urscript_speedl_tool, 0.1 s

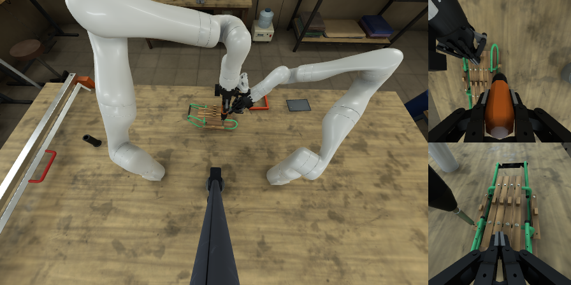R 101 702 519, -71 69 -14, -9 12 99, 1. L 54 561 442, -3 100 0, -4 0 -100, 33. Camera 803, 0 91 41, 100 0 0

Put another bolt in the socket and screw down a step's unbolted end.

speedl(in_tool([0.000, 0.000, 0.000, 0.00, 0.00, 0.00]), a=5) # right
rq_move(237) # right
speedl(in_tool([0.006, 0.005, 0.029, 0.00, 0.00, 0.00]), a=5) # left
rq_move(186) # left
